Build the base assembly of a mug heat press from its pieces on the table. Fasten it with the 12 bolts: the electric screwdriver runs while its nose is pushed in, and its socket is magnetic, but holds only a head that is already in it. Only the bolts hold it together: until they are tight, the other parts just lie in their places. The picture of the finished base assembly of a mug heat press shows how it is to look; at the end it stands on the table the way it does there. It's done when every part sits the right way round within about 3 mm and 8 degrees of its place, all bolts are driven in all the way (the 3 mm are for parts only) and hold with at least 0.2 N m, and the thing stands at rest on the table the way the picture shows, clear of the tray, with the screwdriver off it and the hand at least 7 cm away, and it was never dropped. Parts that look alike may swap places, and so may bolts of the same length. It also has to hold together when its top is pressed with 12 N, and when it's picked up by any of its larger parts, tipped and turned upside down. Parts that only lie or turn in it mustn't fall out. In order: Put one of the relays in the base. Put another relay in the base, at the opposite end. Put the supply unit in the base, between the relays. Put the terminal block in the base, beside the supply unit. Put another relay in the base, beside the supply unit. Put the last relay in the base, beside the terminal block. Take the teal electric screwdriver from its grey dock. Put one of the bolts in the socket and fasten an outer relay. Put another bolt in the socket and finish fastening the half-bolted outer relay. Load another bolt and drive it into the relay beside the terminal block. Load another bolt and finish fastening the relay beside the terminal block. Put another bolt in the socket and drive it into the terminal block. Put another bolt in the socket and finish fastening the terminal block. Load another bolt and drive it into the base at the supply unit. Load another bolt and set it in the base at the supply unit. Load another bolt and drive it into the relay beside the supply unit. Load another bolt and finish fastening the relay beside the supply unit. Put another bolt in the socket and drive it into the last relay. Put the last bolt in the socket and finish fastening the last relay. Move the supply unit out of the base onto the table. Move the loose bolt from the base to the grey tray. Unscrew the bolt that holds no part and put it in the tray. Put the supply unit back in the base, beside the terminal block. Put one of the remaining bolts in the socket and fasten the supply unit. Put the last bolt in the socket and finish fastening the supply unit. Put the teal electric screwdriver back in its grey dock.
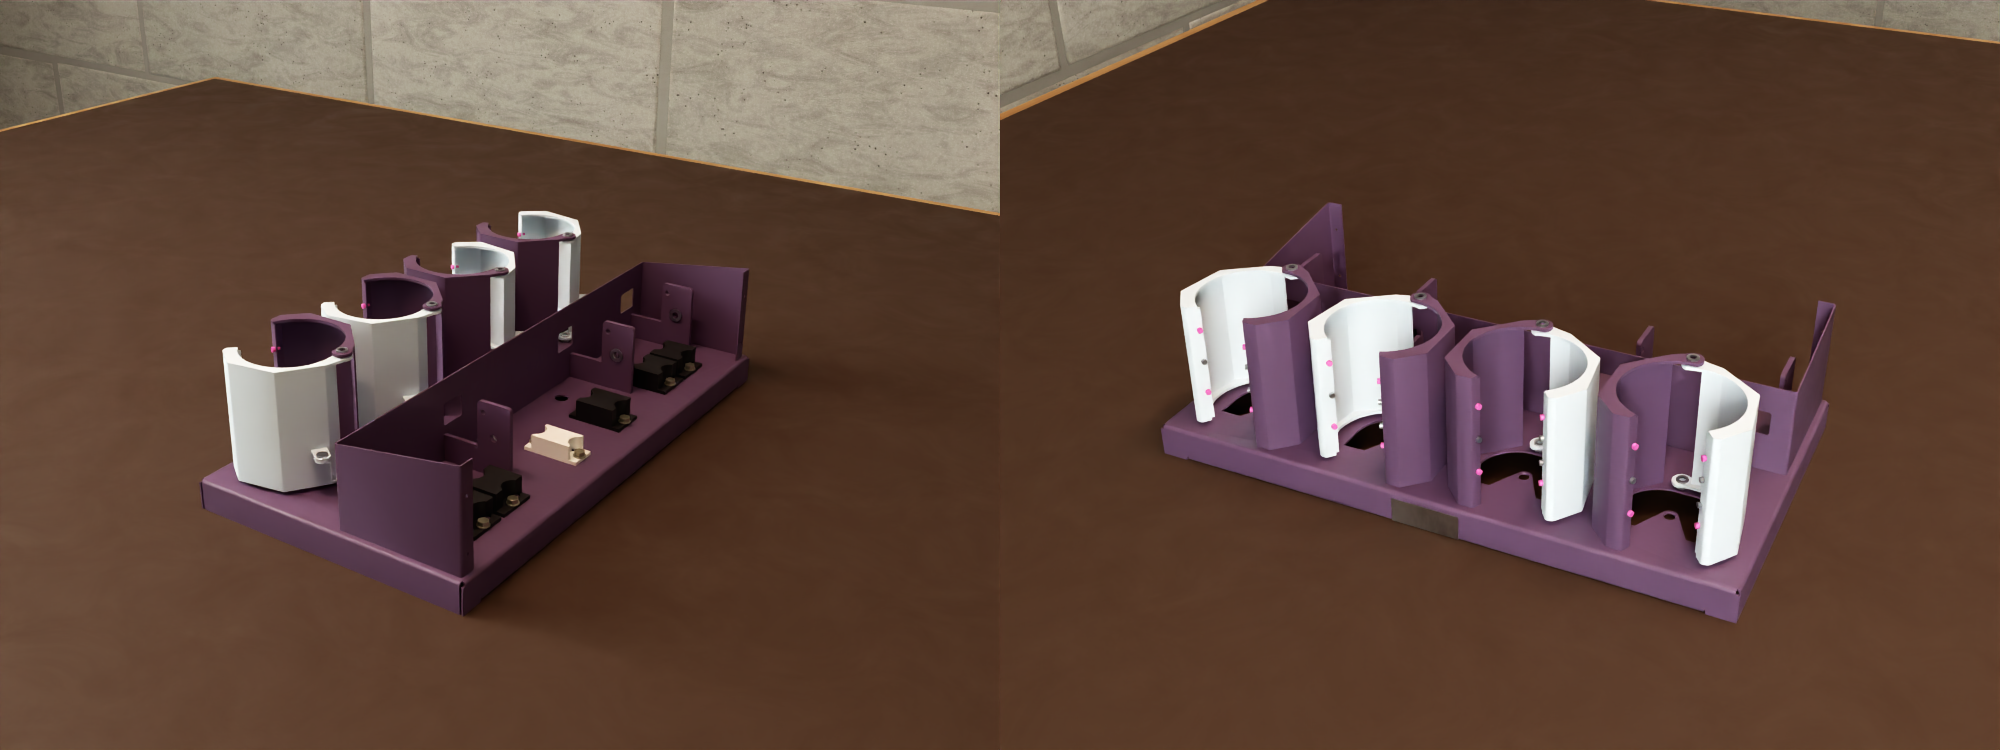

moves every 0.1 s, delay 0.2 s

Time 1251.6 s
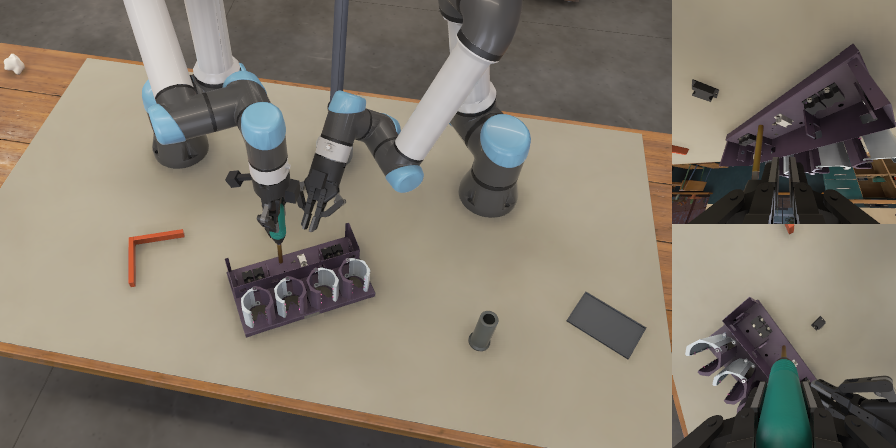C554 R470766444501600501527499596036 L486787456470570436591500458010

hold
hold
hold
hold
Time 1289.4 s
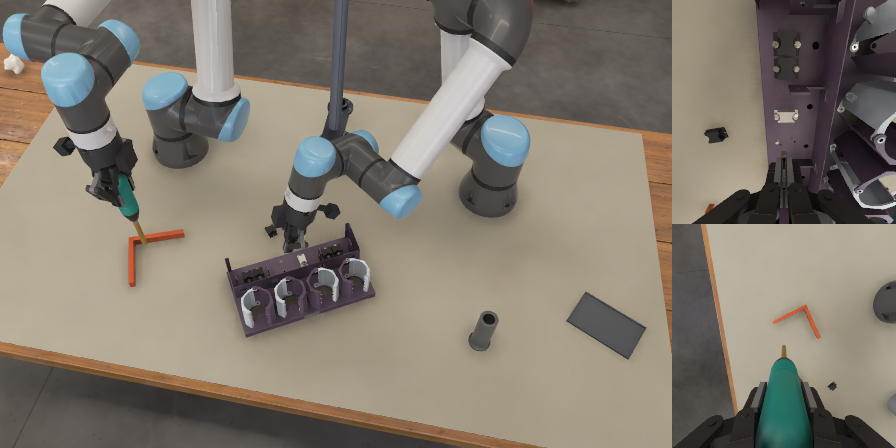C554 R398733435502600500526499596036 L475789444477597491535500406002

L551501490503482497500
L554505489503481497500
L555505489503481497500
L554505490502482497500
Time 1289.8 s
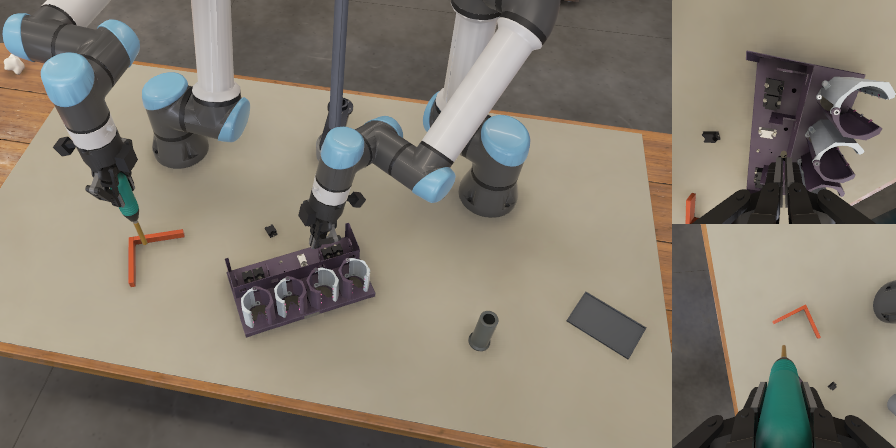C554 R398733435503600500526499596036 L493783440480598490554502416002

L554505490502481497500
L554505489502481497500
L555505488502481497500
L555505489501481497500
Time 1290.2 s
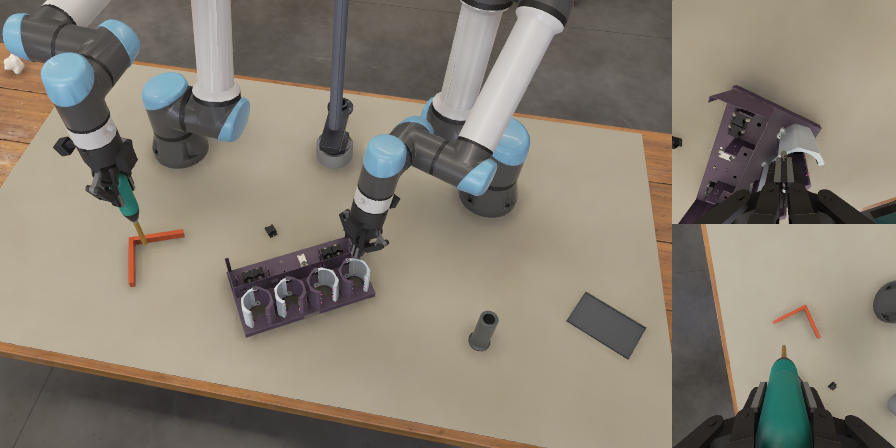C554 R398733435503600500526499596036 L516784436485598489575504434002

L554506489501482496500
L553506489501481496500
L553505490501481497500
L554504490500481497500
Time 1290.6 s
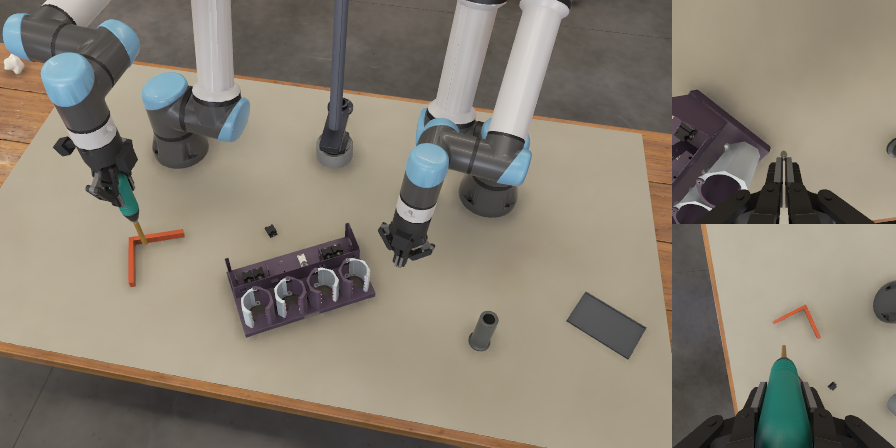C554 R398733435502600500526499596036 L540786431491599488590503457002

L555505490500481497500
L555505489500481497500
L555505489499481497500
L554505489499482497500
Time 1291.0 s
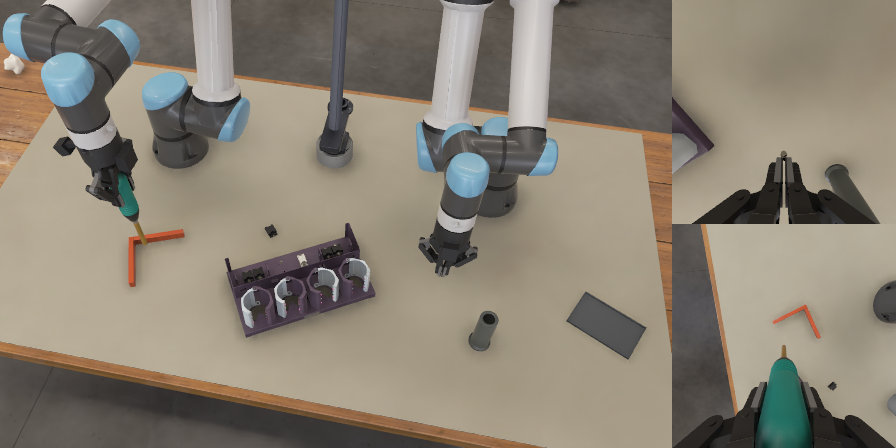C554 R398733435502600500526499596036 L563788426497599488599501484002

L554505490499481498500
L555505490499481498500
L555505490498481497500
L554504490498481497500
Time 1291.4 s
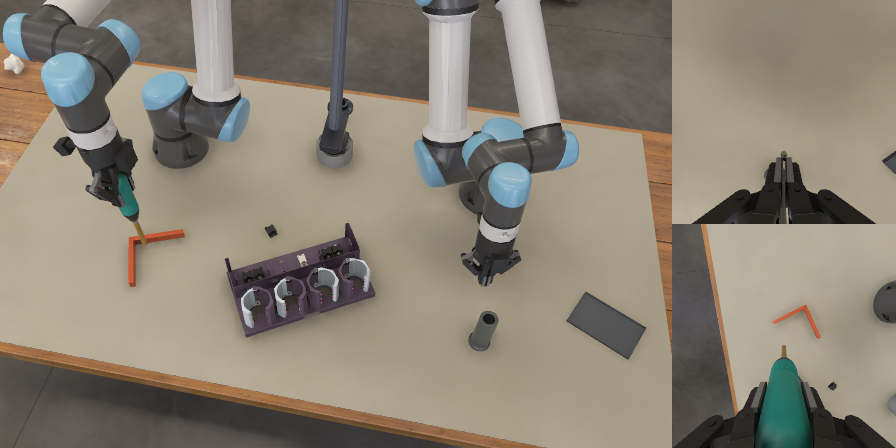C554 R398733435502600500526500596036 L586790421502599487599499511002

L554504490498481497500
L555505490498482498500
L555505490498482498500
L555505490497481498500
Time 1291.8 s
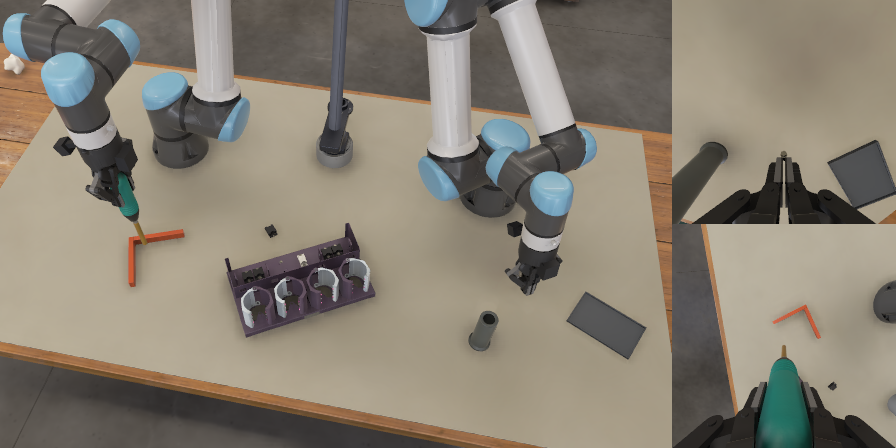C554 R398733435502600500526500596036 L609792417508599486592498538002

L555505489497481497500
L554505489497482497500
L549507490497484498500
L540511493497486498500
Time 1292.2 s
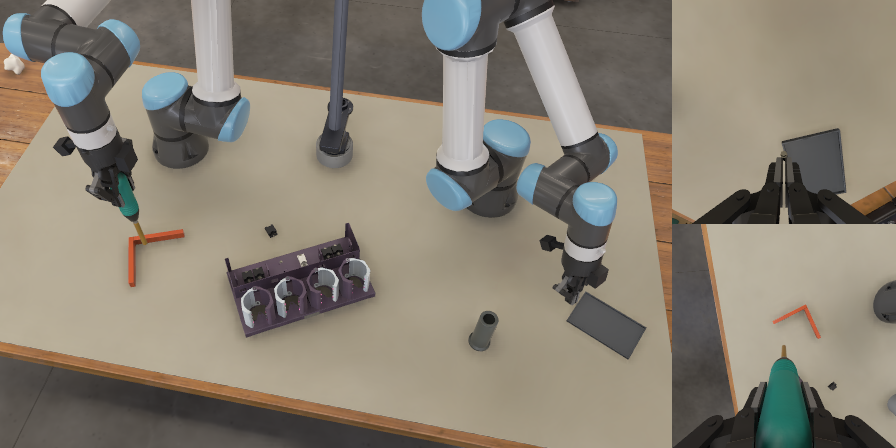C554 R398733435502600500526500596036 L633794412514598485578498562002

L527518495497490498500
L514524497498495499500
L506524499
L502519500
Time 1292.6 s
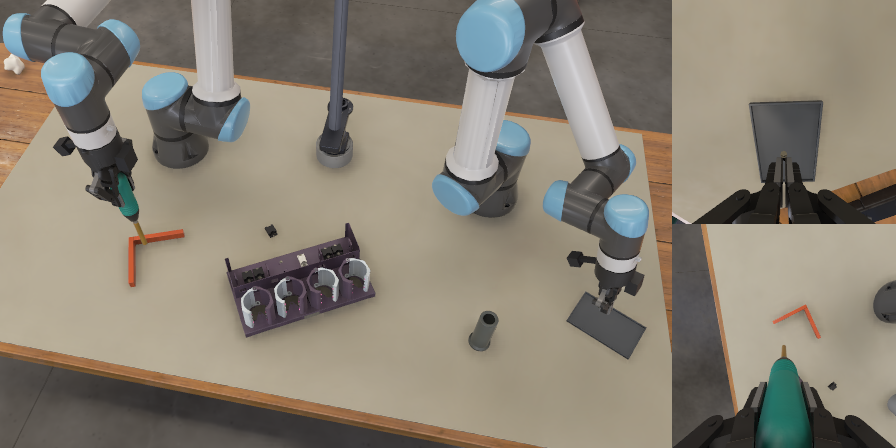C554 R398733435502600500526499596036 L650799409518597485564500577002

L500512500
hold
hold
hold
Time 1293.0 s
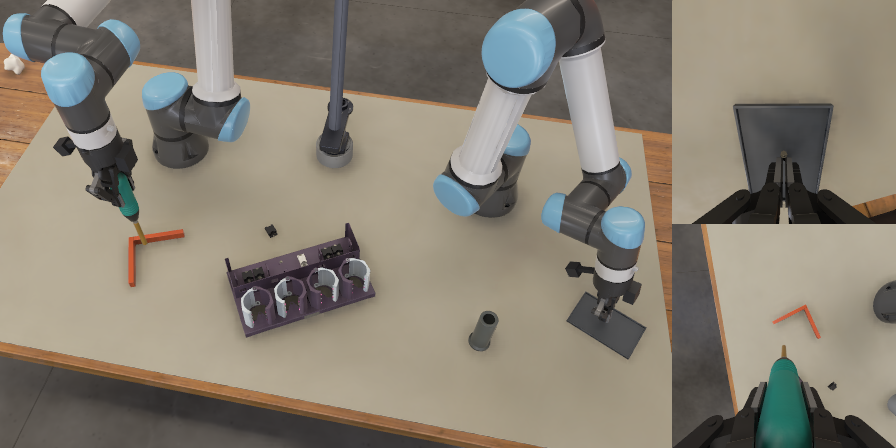C554 R398733435502600500526499596036 L652807409519597485563500578002

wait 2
L501501500
L501502500500499500500
L501504500
L500504500
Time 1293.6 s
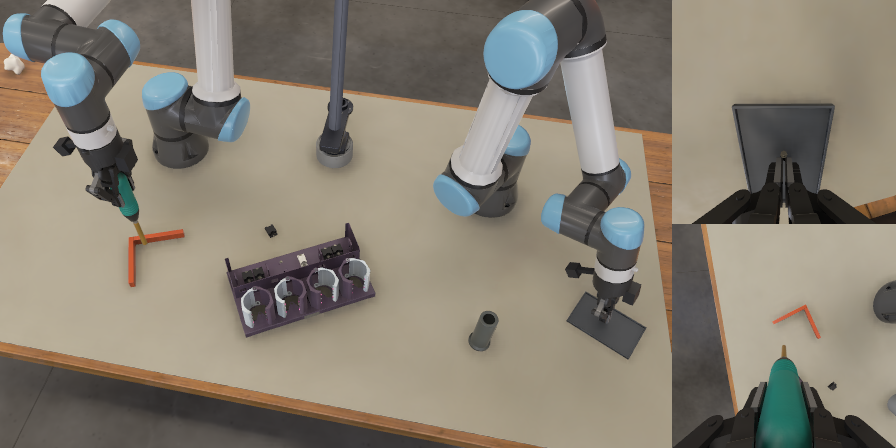C554 R398733435502600500526499596036 L652807409519597485563500578002

L500504500
hold
L500501500
hold
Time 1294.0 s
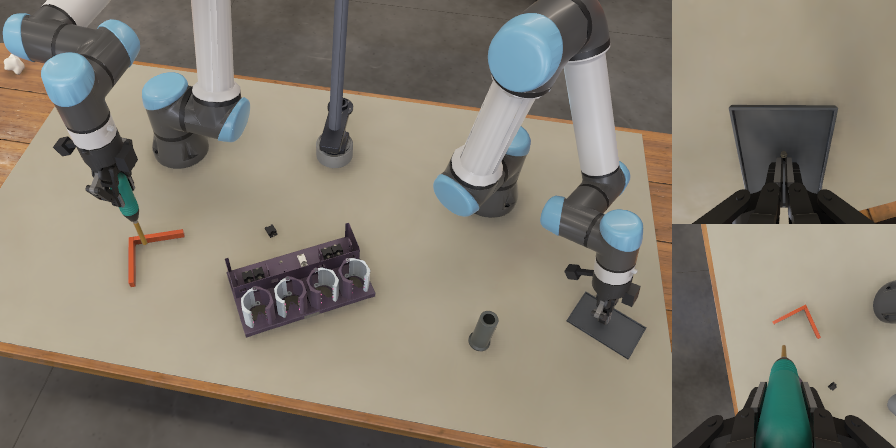C554 R398733435502600500526499596036 L652809409519597485562500578002

L500500500500500500514
L500500500500500500504
hold
hold
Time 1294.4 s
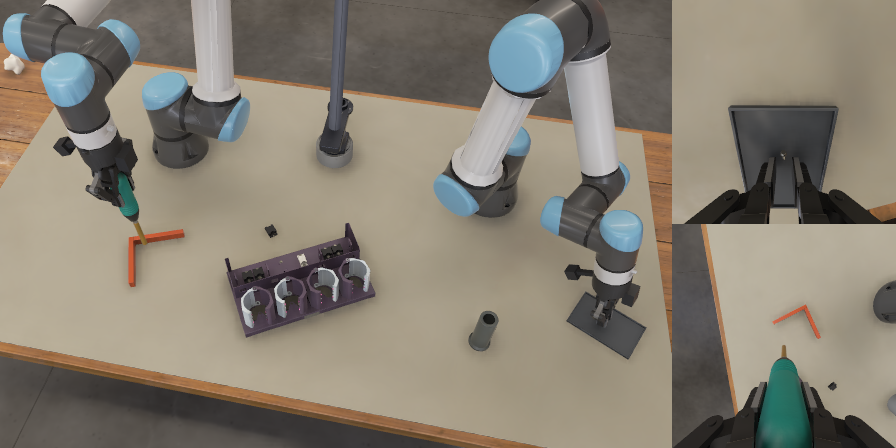C554 R398733435502600500526499596036 L652809409519597485562500578021

hold
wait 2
L500497500
L500494500
L500491500
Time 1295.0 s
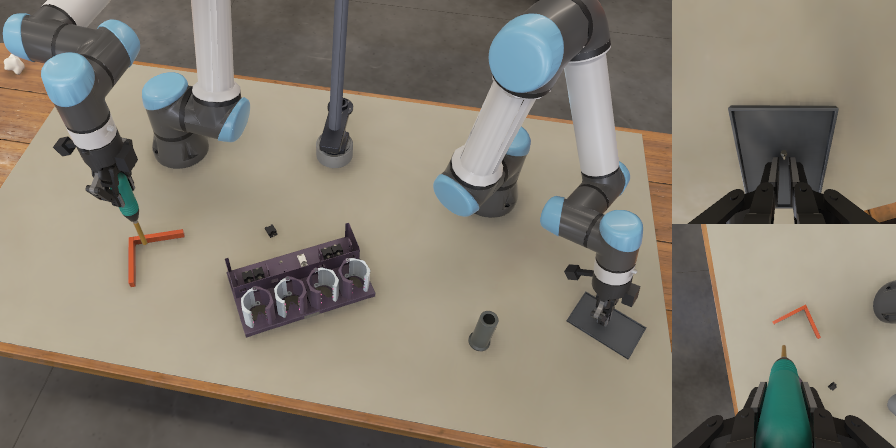C554 R398733435502600500526499596036 L652809409519597485562500578010

L500490500
L500490500
L500492500
hold
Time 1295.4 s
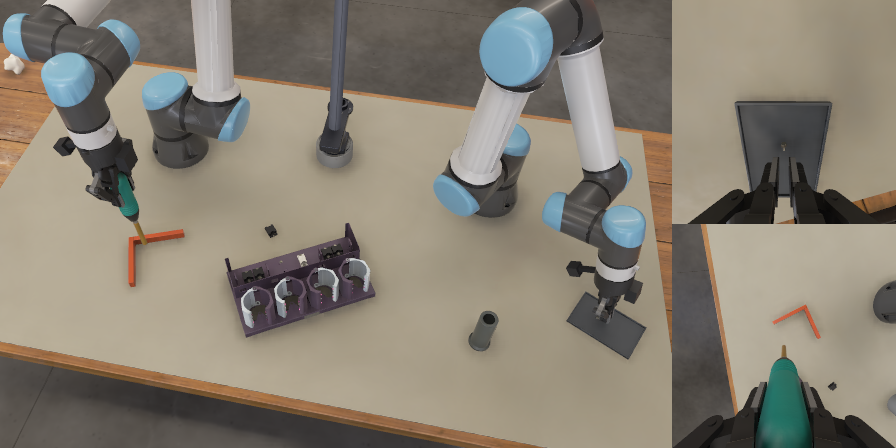C554 R398733435502600500526499596036 L652805409519597485562500578010

L500499500
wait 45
L500499500
L499491500
L498481500
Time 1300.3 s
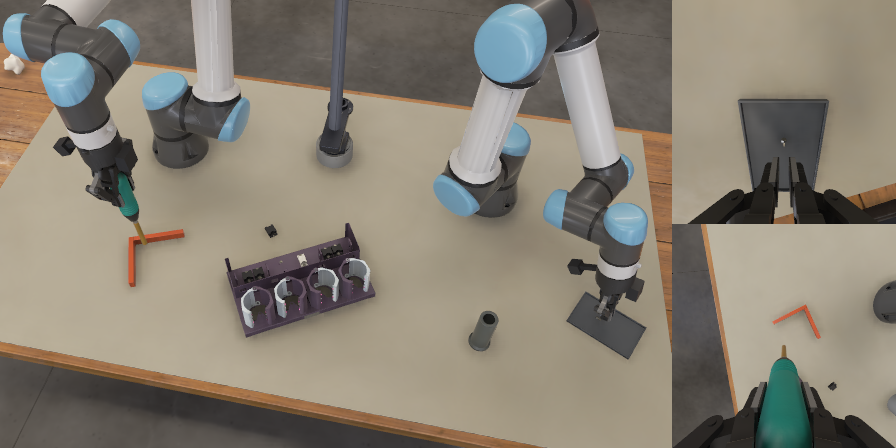C554 R398733435502600500526499596036 L652803409519597485562500578010

L487476503501503500500
L471476506502507500500
L458483508503509500500
L451491509504510500500
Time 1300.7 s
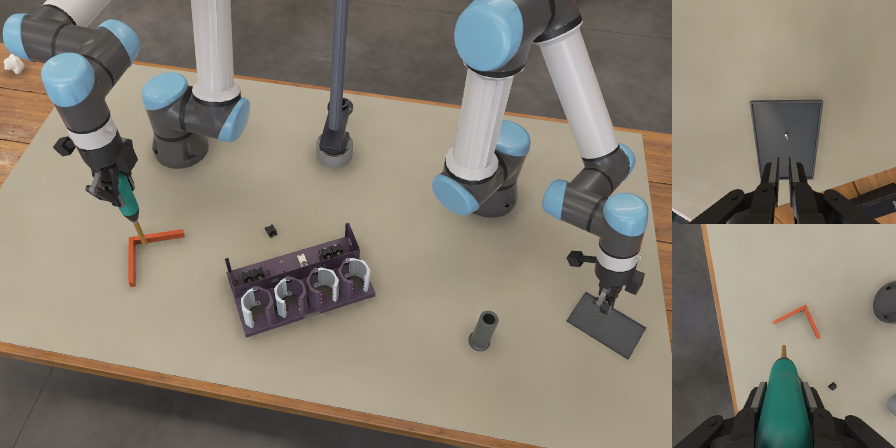C554 R398733435502600500526499596036 L648795410519597485565499576010

L449496510504511500500
L448496510504512500500
L447497511504512501500
L447498511504512501500
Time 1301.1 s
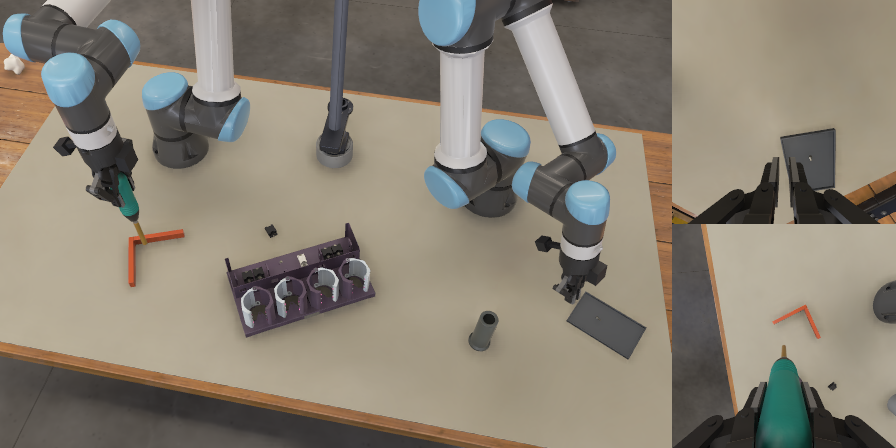C554 R398733435502600500526499596036 L627791414518597486576495565010

L448498511504511501500
L448498512504511501500
L449497511504512502500
L448497511504512502500
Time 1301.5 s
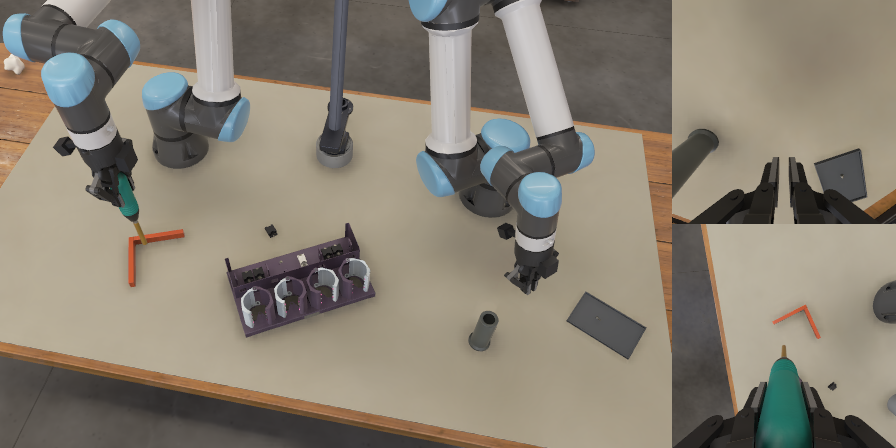C554 R398733435502600500526499596036 L604790418516598489586492550010

L448497511503511502500
L447497511503511501500
L447497510503512501500
L446497510504512502500
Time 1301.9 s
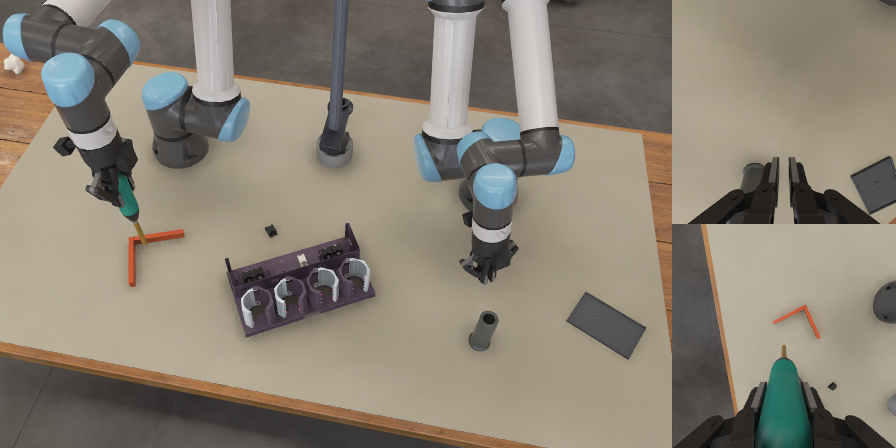C554 R398733435502600500526499596036 L582789423513599491593491535010

L446497510504512502500
L447497510503512502500
L447496511503512502500
L448496511503511502500
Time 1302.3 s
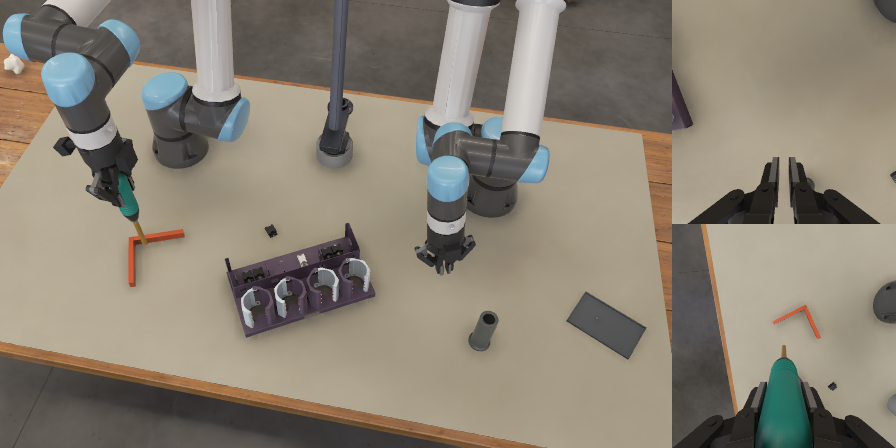C554 R398733435502600500526499596036 L558787428512599493598490517010

L449497510503511503500
L448497510503512503500
L447496510503512502500
L447497511503511502500
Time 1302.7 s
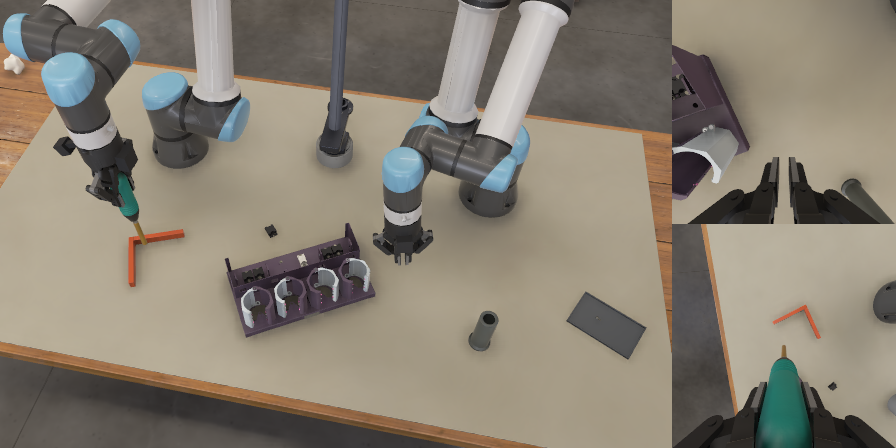C554 R398733435502600500526499596036 L536785433509600495600491499010

L447497511503511503500
L447497511503512503500
L447498510502512503500
L447498510502512502500
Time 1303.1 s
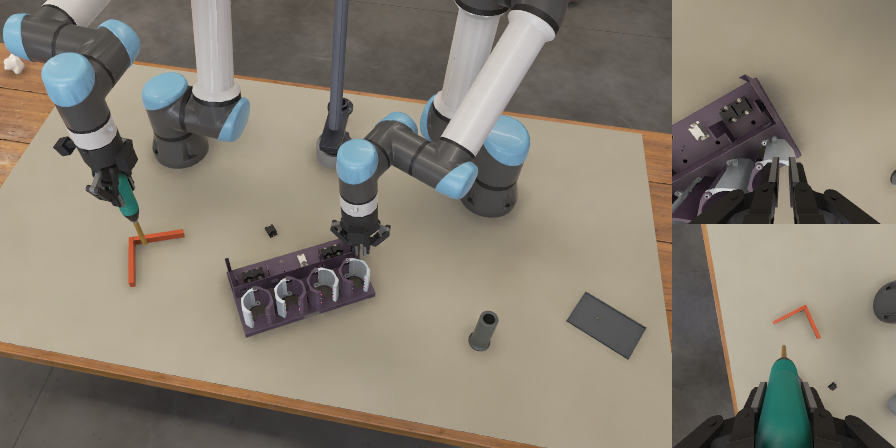C554 R398733435502600500526499596036 L513783438506600498598493482010

L447498510503512502500
L447498510503512503500
L448499509502511503500
L451501509502511503500
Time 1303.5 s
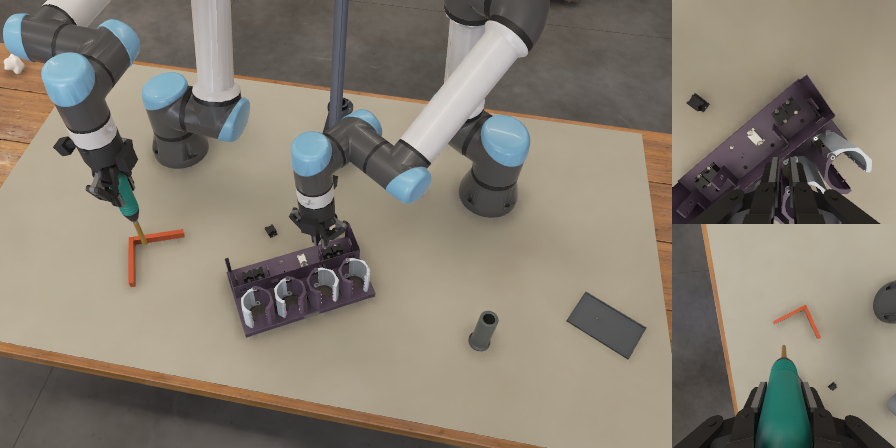C554 R398733435502600500526499596036 L490782443505600500593496464010

L461512508502509502500
L475524504501505502500
L487532501
L496533500
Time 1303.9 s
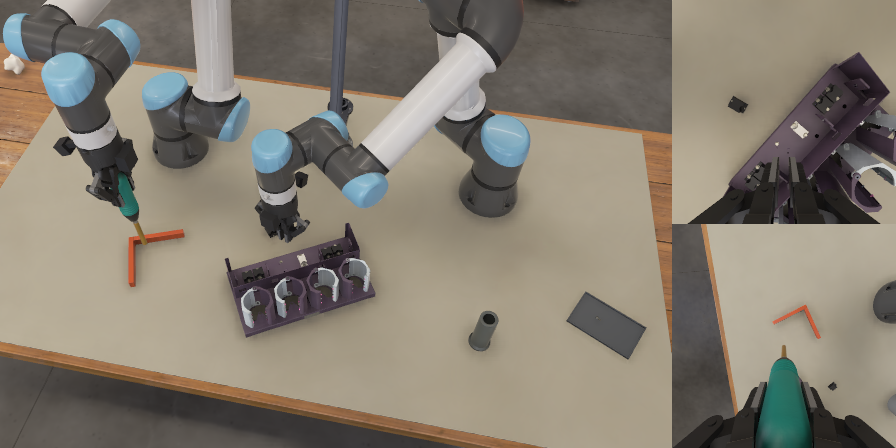C554 R398733435502600500526499596036 L472785446503600502587499451010

L499531499
L500526499
L500521500
L500515500
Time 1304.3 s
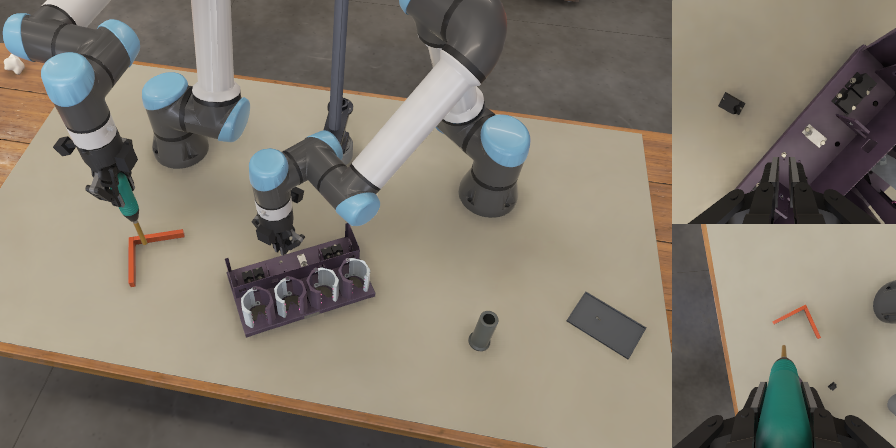C554 R398733435502600500526499596036 L470798446502600503587500451010

L500509500
L500504500
hold
hold
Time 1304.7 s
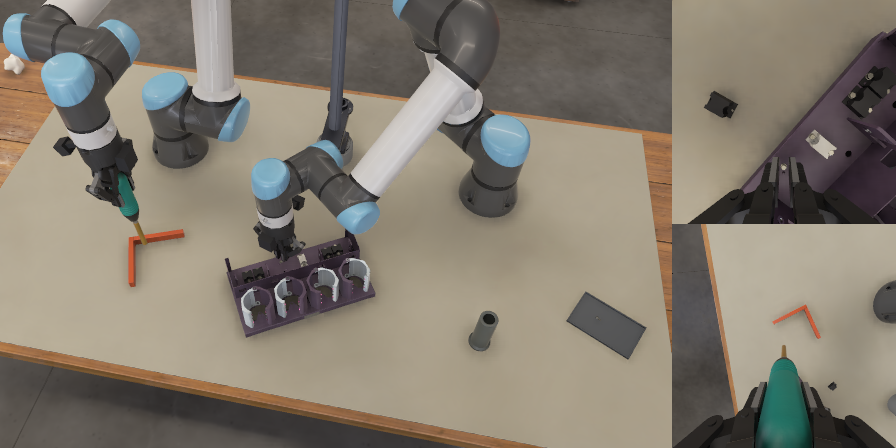C554 R398733435502600500526499596036 L470804446502600503587500451010

L500500500500501500500
hold
hold
hold
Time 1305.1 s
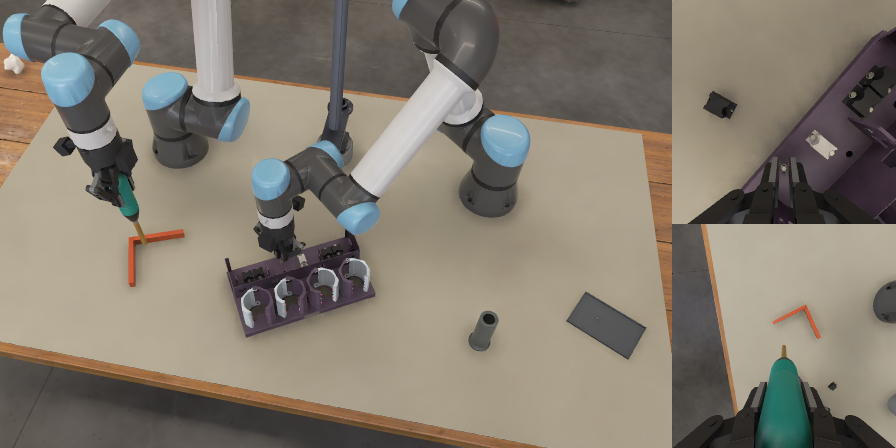C554 R398733435502600500526499596036 L470804446501600503586500450010

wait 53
L500500500500501500500
L500500500500505500500
L501500499500510500500
L501501499500515500500
L501501499500517500500
